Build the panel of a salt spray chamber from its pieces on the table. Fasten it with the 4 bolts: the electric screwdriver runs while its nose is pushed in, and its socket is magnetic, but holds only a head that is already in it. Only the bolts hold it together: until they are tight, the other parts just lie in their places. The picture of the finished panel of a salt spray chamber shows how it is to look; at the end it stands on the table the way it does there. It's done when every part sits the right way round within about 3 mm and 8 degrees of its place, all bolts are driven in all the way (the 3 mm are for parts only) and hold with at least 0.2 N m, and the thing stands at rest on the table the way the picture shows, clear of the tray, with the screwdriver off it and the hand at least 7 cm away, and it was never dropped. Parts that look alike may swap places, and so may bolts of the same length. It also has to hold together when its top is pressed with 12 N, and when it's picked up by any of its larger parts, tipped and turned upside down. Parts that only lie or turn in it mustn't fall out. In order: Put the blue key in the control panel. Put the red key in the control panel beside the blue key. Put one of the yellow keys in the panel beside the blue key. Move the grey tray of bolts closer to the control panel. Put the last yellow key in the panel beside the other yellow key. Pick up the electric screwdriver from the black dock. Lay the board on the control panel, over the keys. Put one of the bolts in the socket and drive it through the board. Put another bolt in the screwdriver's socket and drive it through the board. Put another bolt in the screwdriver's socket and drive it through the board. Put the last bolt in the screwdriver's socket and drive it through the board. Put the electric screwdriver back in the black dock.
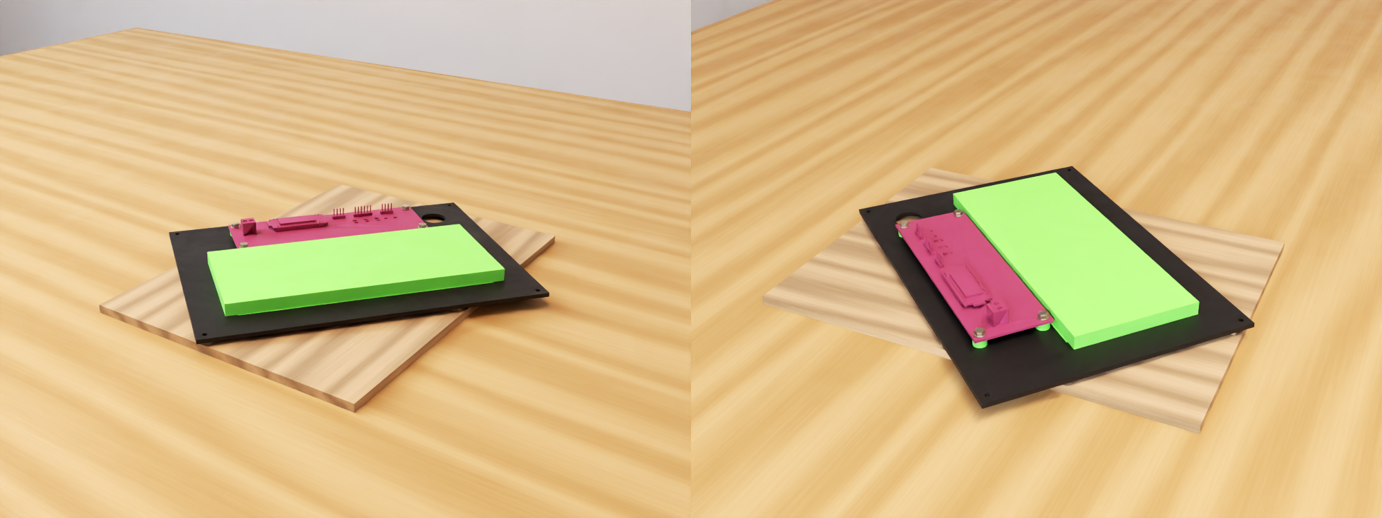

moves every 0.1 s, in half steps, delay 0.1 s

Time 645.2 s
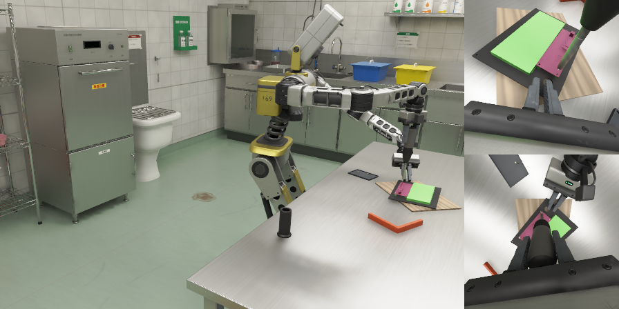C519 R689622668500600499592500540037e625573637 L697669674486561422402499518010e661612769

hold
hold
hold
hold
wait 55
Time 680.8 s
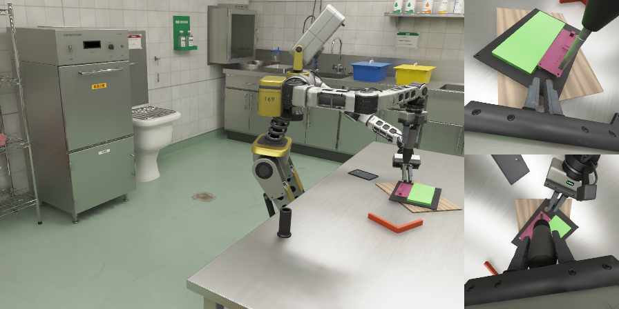C519 R688622666500600500592500540037e627574629 L697669672485561422402500518010e656611762

hold
hold
hold
hold
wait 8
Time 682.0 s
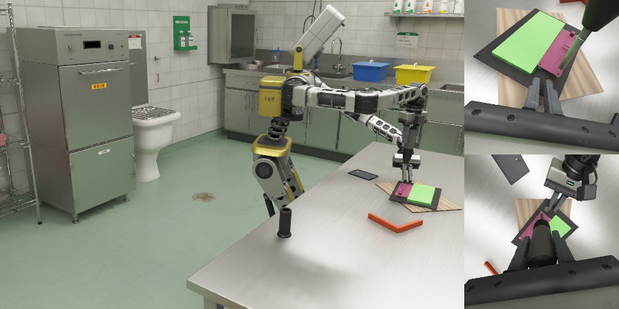C519 R688622666500600500592500540037e627574629 L697669672485561422402500518010e656611762

hold
hold
hold
hold
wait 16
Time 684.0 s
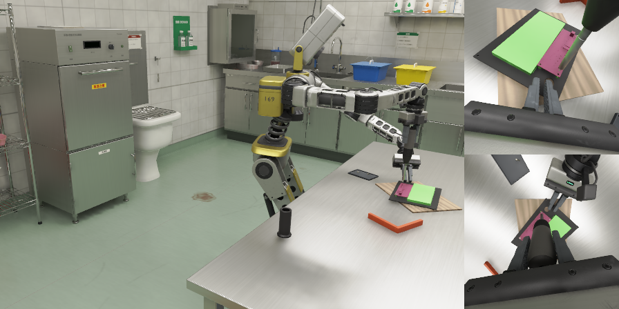C519 R688622666500600500592500540037e627574629 L697669672485561422402500518010e656611762

hold
hold
hold
hold
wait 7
